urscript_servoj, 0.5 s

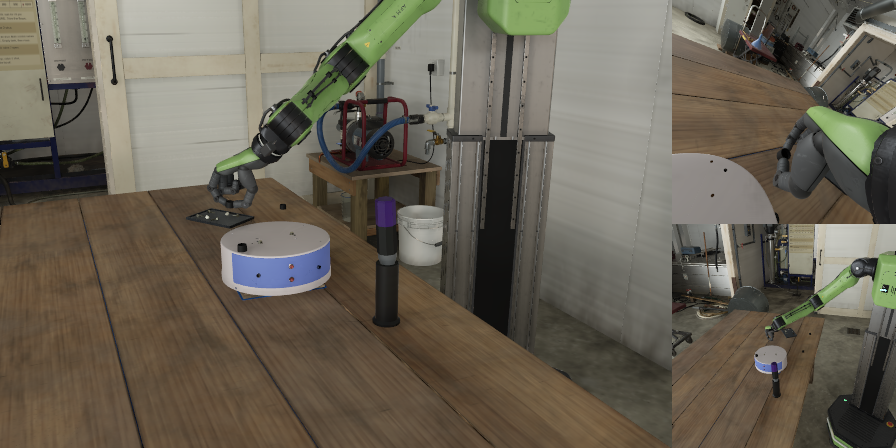R joints 4 45 67 -83 102, 343 -638 126, -3 -15 -99, -34 -93 15, 5, tips 17 32 106, 18 60 108, 7 44 66, -10 41 59. Torso joints 838. Base. Camera 1635 -383 508, -95 -3 -31, -3 100 -1
servoj([0.0711, 0.7824, 1.1661, -1.4455, 1.7759])
rq_move(243)
set_thumb([0.017, 0.032, 0.106])
set_index([0.018, 0.060, 0.108])
set_middle([0.007, 0.044, 0.066])
set_ring([-0.010, 0.041, 0.059])
set_torso([0.838])
set_base([0.000, 0.000, 0.0000])

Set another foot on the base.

servoj([0.3310, 0.7009, 0.8862, -1.4018, 1.6991])
rq_move(252)
set_thumb([0.017, 0.034, 0.105])
set_index([0.019, 0.056, 0.107])
set_ring([-0.010, 0.042, 0.059])
set_base([0.000, 0.000, -0.0002])
